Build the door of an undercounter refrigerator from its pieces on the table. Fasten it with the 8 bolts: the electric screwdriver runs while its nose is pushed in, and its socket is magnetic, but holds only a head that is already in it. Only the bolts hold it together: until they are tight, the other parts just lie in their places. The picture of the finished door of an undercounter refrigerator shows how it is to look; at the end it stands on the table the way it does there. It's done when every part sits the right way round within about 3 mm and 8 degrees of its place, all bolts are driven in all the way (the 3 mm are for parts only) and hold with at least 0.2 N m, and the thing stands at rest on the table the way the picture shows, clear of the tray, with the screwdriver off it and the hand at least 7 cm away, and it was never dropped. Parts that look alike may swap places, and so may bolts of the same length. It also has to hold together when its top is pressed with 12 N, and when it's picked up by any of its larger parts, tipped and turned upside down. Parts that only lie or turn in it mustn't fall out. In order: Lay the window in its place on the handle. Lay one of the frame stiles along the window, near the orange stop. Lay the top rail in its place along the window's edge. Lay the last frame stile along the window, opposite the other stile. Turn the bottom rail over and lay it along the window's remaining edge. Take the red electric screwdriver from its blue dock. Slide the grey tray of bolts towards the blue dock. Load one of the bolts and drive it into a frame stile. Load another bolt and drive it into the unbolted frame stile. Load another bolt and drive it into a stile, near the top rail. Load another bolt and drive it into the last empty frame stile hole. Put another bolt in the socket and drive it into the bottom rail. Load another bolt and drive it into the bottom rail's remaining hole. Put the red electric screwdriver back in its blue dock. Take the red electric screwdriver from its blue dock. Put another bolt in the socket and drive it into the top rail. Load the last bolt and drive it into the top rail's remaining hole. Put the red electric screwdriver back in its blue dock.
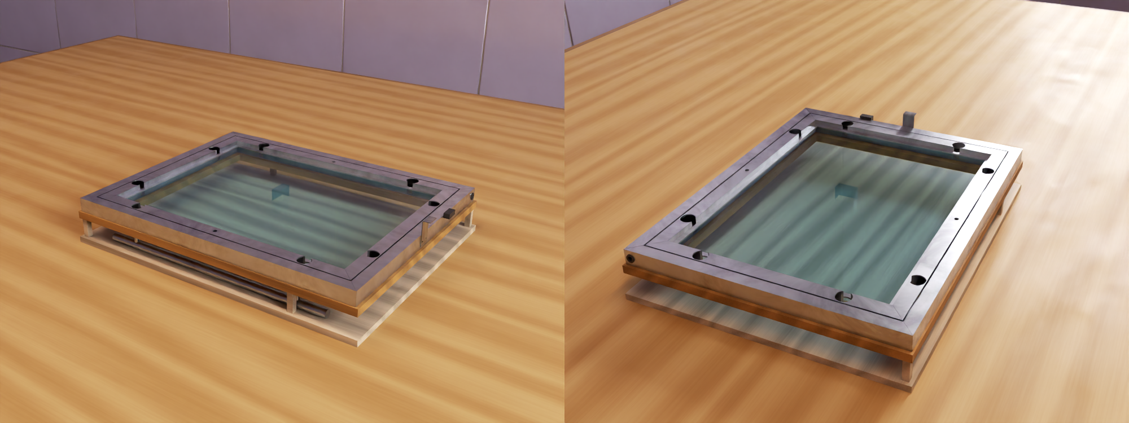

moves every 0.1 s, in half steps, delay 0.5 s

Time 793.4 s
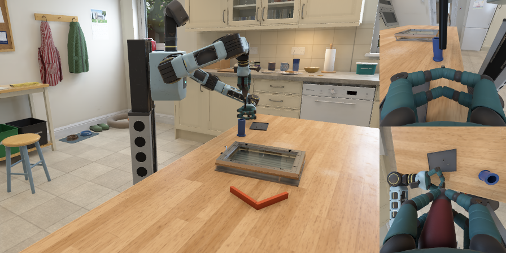C516 R574563650513596526461529413006t519489629i519512628m481509628r481489629e543506562 L579607657462525411408499539000t519504608i519496608m481495608r481505608e530564720

Ri503479488m503488494r503520489
Ri503479488m503488494r503520489
Ri503479488m503488494r503520489
Ri503479488m503488494r503520489
Ri503479488m503488494r503520489
Ri503479488m503488494r503520489
Ri503479488m503488494r503520489
Ri503479488m503488494r503520489
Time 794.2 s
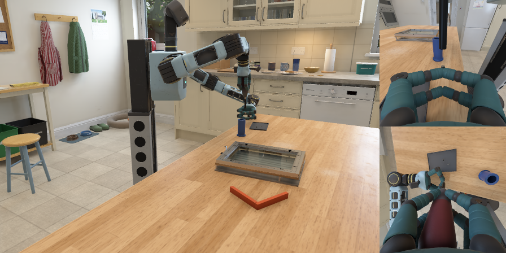C516 R574563650513596526461529413006t519489629i519512628m481509628r481489629e543506562 L579607657462525411408499539000t519504608i519496608m481495608r481505608e530564720

Ri503479488m503488494r503520489
Ri503479488m503488494r503520489
Ri503479488m503488494r503520489
R497504499i503479488m503488494r503520489
R499514503i503479488m503488494r503520489
R500522504i503479488m503488494r503520489
R500526504i503479488m503488494r503520489
R499522503i503479488m503488494r503520489
R499518503i503479488m503488494r503520489
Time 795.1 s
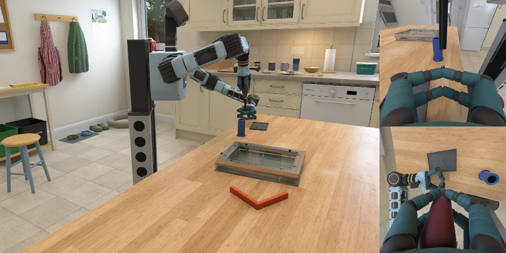C516 R574563650513596526461529413006t519489629i519512628m481509628r481489629e543506562 L579607657462525411408499539000t519504608i519496608m481495608r481505608e530564720

R498510501i503479488m503488494r503520489
R498506501500502500500i503479488m503488494r503520489
R495502498502520504500i503479488m503488494r503520489
R494502496504544509500i503479488m503488494r503520489
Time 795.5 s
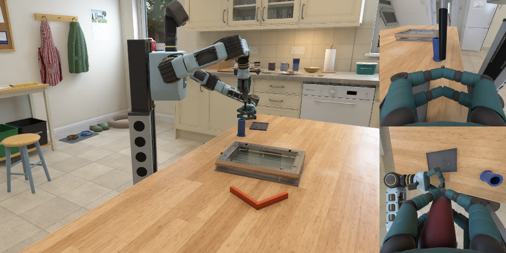C516 R575567651513596526461529413006t519489629i519511628m481509628r481489629e543507563 L579607657462525411408499539000t519504608i519496608m481495608r481505608e530564720

R493500499507562514500i503479488m503488494r503520489
R495498503508570516500i503479488m503488494r503520489
R495498504506574517500i503479488m503488494r503520489
R498498505506574517500i503479488m503488494r503520489 L499496498
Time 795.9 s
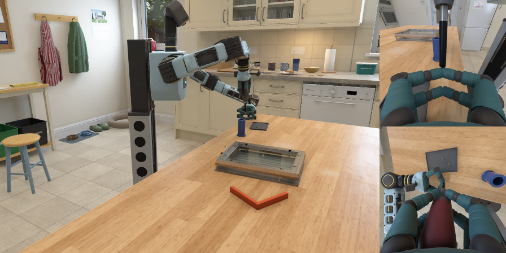C516 R575569651513596526460529413006t519489629i519511628m481509628r481489629e544508563 L579607657462525411408499539000t519504608i519496608m481495608r481505608e530564720

R500498504506574517500i503479488m503488494r503520489
R503496501508574516500i503479488m503488494r503520489
R504496498508574516500i503479488m503488494r503520489
R502498495508574516500i503479488m503488494r503520489e493486512 L496498497
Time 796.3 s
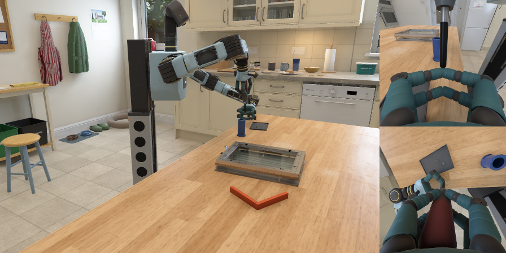C516 R575570651515596525430528434006t519489629i519511628m481509628r481489629e543507564 L579607657462525411408499539000t519504608i519496608m481495608r481505608e530564720

R497498495508574516500i503479488m503488494r503520489
R496498495508574516500i503479488m503488494r503520489 Li500513488
R496498500507574514500i503479489m503488495r503520489
R497498504505572515500i503479489m503488495r503520489
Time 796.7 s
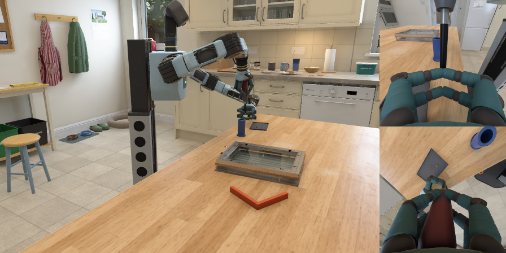C516 R576570652515597521406521472006t519489629i519511628m481510628r481489629e542505567 L580607657462525411408499539000t519504608i519496608m481495608r481505608e530564720

R499498503505572515500i503479489m503488495r503520489
R501498502508574516500i503479488m503488494r503520489
R500498500508574516500i503479488m503488494r503521489
R500498500508572516500i503479488m503488494r503520489
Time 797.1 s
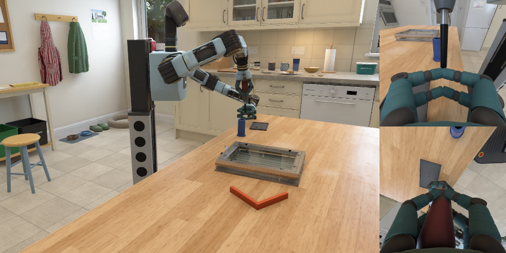C516 R576570652514597519402511516006t519489629i519511628m481509628r481489629e541502569 L579607657462525411408499539000t519503607i519496608m481495608r481505608e530564720

R497498499505554511500i503479489m503488495r503521489
R497500499i503479489m503488495r503521489
Ri503479489m503488495r503521489
Ri503479489m503488495r503521489
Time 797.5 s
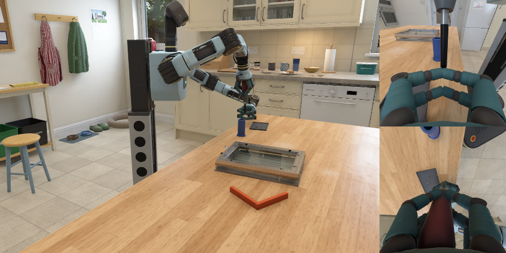C516 R576570652513598516417501556006t519489629i519511628m481509628r481489629e540501572 L579607657462525411408499539000t519503607i519496608m481495608r481505608e530564720

Ri503479488m503488494r503521489
Ri503479488m503488494r503521489
Ri503479488m503488494r503521489
Ri503479489m503488495r503521489
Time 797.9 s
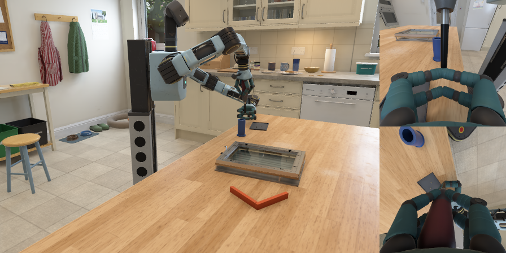C516 R576570652511598515437495578006t519489629i519511628m481509628r481489629e540500574 L579607657462525411408499539000t519503607i519496608m481495608r481505608e530564720

Ri503479489m503488495r503521489
Ri503479489m503488495r503521489
Ri503479488m503488494r503521488
Ri503479488m503488494r503521488
Ri503479489m503488495r503521489
Ri503479489m503488495r503521489
Ri503479489m503488495r503521489
Ri503479488m503488494r503521488
Ri503479489m503488494r503521489
Ri503479489m503488494r503521489
Ri503479489m503488495r503521489
Ri503479489m503488495r503521489
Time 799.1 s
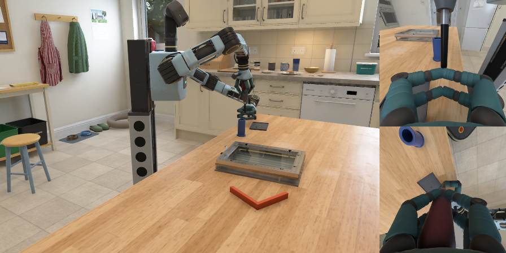C516 R576570652511598515437495578006t519489629i519511628m481509628r481489629e540500574 L579607657462525411408499539000t519503607i519496608m481495608r481505608e530564720

Ri503479489m503488495r503521489
Ri503479489m503488494r503521489
Ri503479489m503488494r503521489
Ri503479489m503488494r503521489
Ri503479489m503488495r503521489
Ri503479489m503488495r503521489
Ri503479489m503488495r503521489
Ri503479489m503488494r503521489
Ri503479489m503488494r503521489
Ri503479489m503488494r503521489
R497498499i503479489m503488494r503521489
R500494500i503479489m503488494r503521489
R500494500501488497500i503479489m503488495r503521489
R496494502498464492500i503479489m503488495r503521489
R496496500496442487500i503479489m503488494r503521489
R495498498494430483500i503479489m503487494r503521489
R494496496494426483500i503479489m503487494r503521489
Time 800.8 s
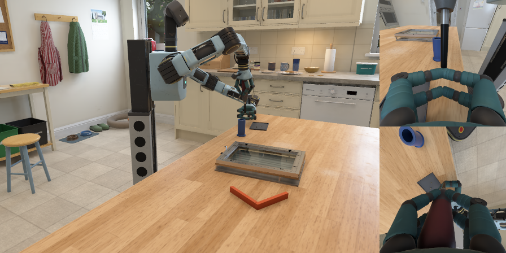C516 R576570652511598515437495578006t519489629i519511628m481509628r481489629e540500574 L579607657462524411408499539000t519503607i519496608m481495608r481505608e530564720

R497496495494426483500i503479489m503487494r503521489 Lt500494495i500511490m500512490r500488490
R500496496494426483500i503479489m503487494r503521489 Lt500495496i500510492m500511492r500489492
R501498497494428483500i503479489m503487494r503521489 Lt500495497i500509493m500510493r500490493
R499496498496428482500i503479489m503487494r503521489 Lt500497498i500506495m500507495r500493495
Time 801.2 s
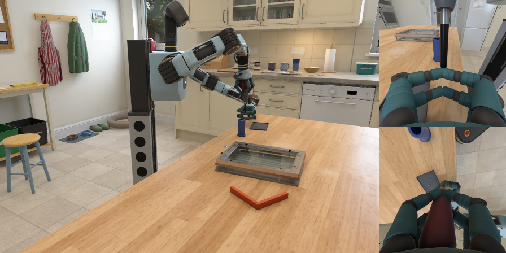C516 R576569652512598516421500562006t519489629i519511628m481509629r481489629e540501574 L579607657462525411408499539000t519503607i519496608m481495608r481505608e530564720

R497496499496428482500i503480489m503487494r503521489 Lt500499500i500503498m500504497r500496497
R497496499496426482500i503480489m503487494r503521488
R493498499494426483500i503480489m503487494r503521488 Lt500498499i500504497m500505496r500495496
R494498496494426483500i503480489m503487494r503521488 Lt500498499i500503498m500504497r500496497
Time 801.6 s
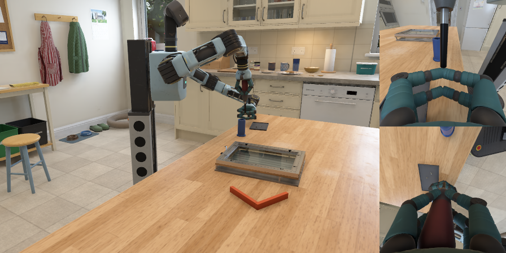C516 R576569652514597518403510522006t519489629i519511628m481509629r481489629e541502571 L579607657462525411408499539000t519503607i519496608m481495608r481505608e530564720

R496498495494426483500i503480489m503487494r503521488 Lm500505497
R499498494494426483500i503480489m503487494r503521488e505510487 Li500504497r500495497
R498500492494426483500i503480489m503487494r503521488 Lt500497498i500505496m500506496r500494496
R499500494496428482500i503480489m503487494r503521488 Li500506496
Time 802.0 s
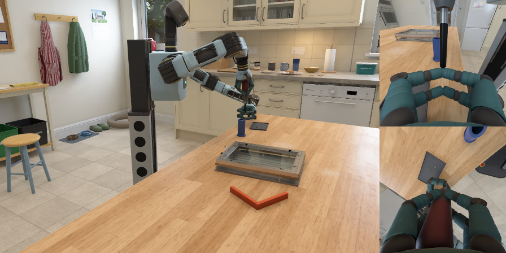C516 R576569653515597521404520479006t519489629i519511628m481509629r481489630e542504569 L579607657462525411408499539000t519504608i519495609m481494609r481506609e530564720

R499500494496428482500i503480489m503487494r503521488 Lt500498499i500504497m500504497r500496497
R500500496495440485500i503480490m503487494r503521488
R498498496497462490500i503480490m503487494r503521488 Lm500505497r500495497
Ri503480490m503487494r503521488 Li500505497m500506496r500494496
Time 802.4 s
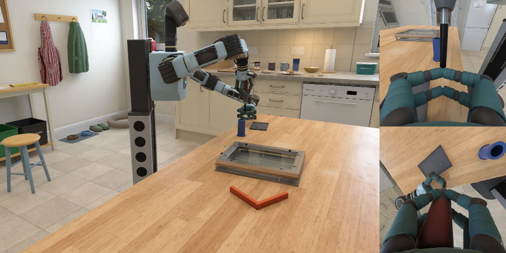C516 R575570652515596523425526439006t519489629i519511628m481509629r481489630e543507567 L579607657462525411408499539000t519504608i519495609m481494609r481506609e530564720

Ri503480490m503487494r503521488 Lt500497498i500505496
Ri503480490m503487494r503521488 Li500506496m500507495r500493495
Ri503480490m503487494r503521488 Lt500496497i500507495
Ri503480490m503487494r503521488 Lm500508494r500492494
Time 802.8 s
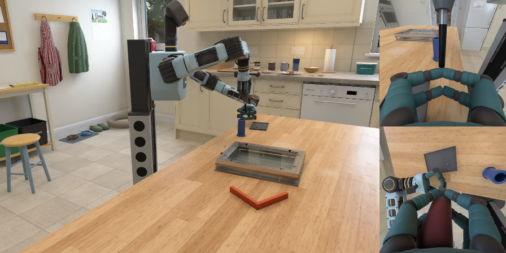C516 R575570652513596526457529414006t519489629i519511628m481509629r481489630e544509564 L579607657462525411408499539000t519504608i519495609m481494609r481506609e530564720

Ri503480490m503487494r503521488 Lr500491494
Ri503480490m503487494r503521488 Lt500495497i500508494m500509493r500491493
Ri503480490m503487494r503521488 Lt500495496
Ri503480490m503487494r503521488 Li500509493m500510492r500490492
Ri503480490m503487494r503521488 Lt500495496
Ri503480490m503487494r503521488 Lt500494496i500510492m500511491r500489491
Ri503480490m503487494r503521488 Lt500494495
Ri503480490m503487494r503521488 Li500511491m500512490r500488490
Ri503480490m503487494r503521488
Ri503480490m503487494r503521488 Lt500493495i500512490m500513489r500487489
Ri503480490m503487494r503521488
Ri503480490m503487494r503521488 Lt500493494i500512489m500514488r500487488
Ri503480490m503487494r503521488 Lr500486488
Ri503480490m503487494r503521488 Lt500492493i500513488
Ri503480490m503487494r503521488 Lm500515487r500485487
Ri503480490m503487494r503521488
Ri503480490m503487493r503522487
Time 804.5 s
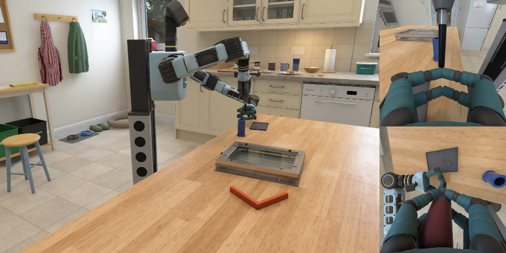C516 R575570652513596526461529413006t519489629i519511628m481509629r481489630e544509564 L579607657462525411408499539000t519503607i519496608m481495609r481505609e530564720

Ri503480490m503487493r503522487 Lt500492494
Ri503480490m503487493r503522487
Ri503480490m503487494r503521488
Ri503480490m503487494r503521488 Lm500514487r500486487
Ri503480490m503487494r503521488
Ri503480490m503487494r503522488
Ri503481490m503487494r503522488 Lt500493495i500511490m500513489r500487489
Ri503481490m503487494r503522488 Lt500495497i500509493m500510492r500490492
Ri503481490m503487494r503522487 Lt500496498i500507495m500508494r500492494
Ri503481490m503487494r503522487 Lt500497498i500505496m500507495r500493495
Ri503481490m503487493r503522487 Lt500498499i500504497m500505496r500495496
Ri503481490m503487493r503522487 Lm500505497r500495497
Ri503481490m503487494r503522487
Ri503481490m503487494r503522487 Lt500498499i500504498m500505497r500495497
Ri503481490m503487494r503522487 Li500503498m500504497r500496497
R497496499i503481490m503487494r503522487
R496490497i503481490m503487494r503522487 Lt500498499
R496484495i503481490m503487494r503522487 Li500503498
R496476493i503481490m503487494r503522487
R496470491i503481490m503487494r503522487
R495466489i503481490m503487494r503522487 Lt500499499
R493468490i503481490m503487494r503522487 Li500503498
R494478492i503481490m503487494r503522487
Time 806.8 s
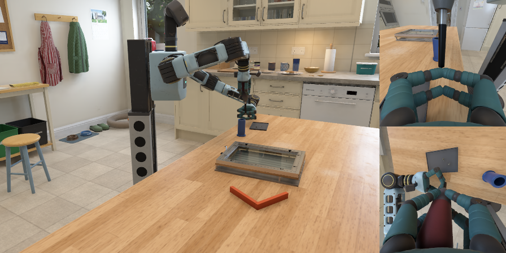C516 R575570652513596526461529413006t519489629i519511628m481509628r481489629e544509564 L579607657462525411408499539000t519504608i519495609m481494610r481506610e530564720

Ri503481490m503487494r503522487 Lt500498499
Ri503481490m503487494r503522487
Ri503481490m503487494r503522487
Ri503481490m503487494r503522487
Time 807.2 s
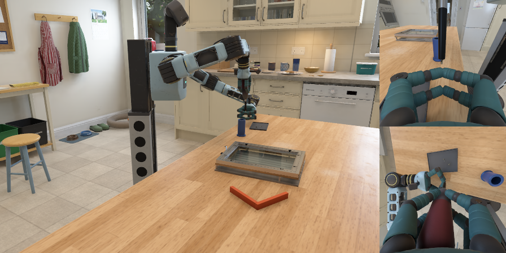C516 R575566651514595527461530413006t519489629i519512628m481510628r481489629e543507563 L579607657462525411408499539000t519504609i519495609m481494610r481506610e530564720

Ri503481490m503487494r503522487
R496496497498500501500i503481490m503487494r503522487
Ri503481490m503487494r503522487
Ri503481490m503487493r503522487
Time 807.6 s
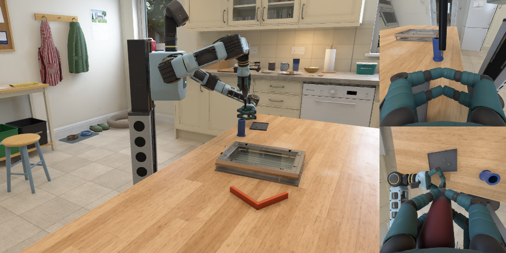C516 R575563650514595527461530413006t519489629i519512628m481510628r481489629e543506562 L579607657462525411408499539000t519504609i519495609m481494610r481506610e530564720

Ri503481490m503487493r503522487
Ri503481490m503487494r503522487
Ri503481490m503487494r503522487
Ri503481490m503487494r503522487
Ri503481490m503487494r503522487
Ri503481490m503487494r503522487
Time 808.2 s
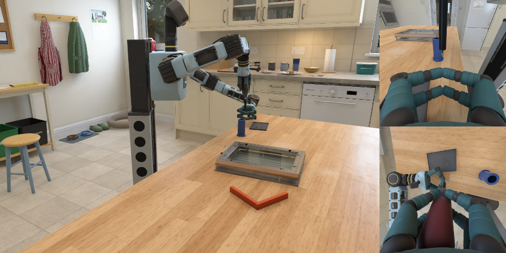C516 R575563650513596526461529413006t519489629i519512628m481510628r481489629e543506562 L579607657462525411408499539000t519504609i519495609m481494610r481506610e530564720

Ri503481490m503487494r503522487
Ri503481490m503487494r503522487
Ri503481490m503487494r503522487
Ri503481490m503487493r503522487
Ri503481490m503487493r503522487
Ri503481491m503487494r503522487
Ri503481490m503487494r503522487
Ri503481490m503487494r503522487
Ri503481490m503487494r503522487
Ri503481490m503487494r503522487
Ri503481490m503487494r503522487
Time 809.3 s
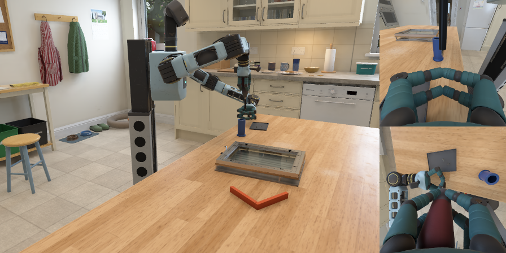C516 R575563650513596526461529413006t519489629i519512628m481510628r481489629e543506562 L579607657462525411408499539000t519504609i519495609m481494610r481506610e530564720

Ri503481490m503487494r503522487
Ri503481490m503487494r503522487
Ri503481490m503487494r503522487
Ri503481490m503487494r503522487
Ri503481490m503487494r502522487
Ri503481490m503487494r502522487
Ri503481490m503487494r502522487
Ri503481490m503487494r502522487
Ri503481490m503487494r502522487
Ri503481490m503487494r502522487
Ri503481490m503487494r502522487
Ri503481490m503487494r502522487
Ri503481490m503487494r502522487
Ri503481490m503487494r502522487
Ri503481490m503487494r502522487
Ri503481490m503487494r502522487
Ri503481490m503487494r502522487
Ri503481490m503487494r502522487
Ri503481490m503487494r502522487
Ri503481490m503487494r502522487
Ri503481490m503487494r502522487
Ri503481490m503487494r502522487
Ri503481490m503487494r502522487
Ri503481490m503487494r502522487
Ri503481490m503487494r502522487
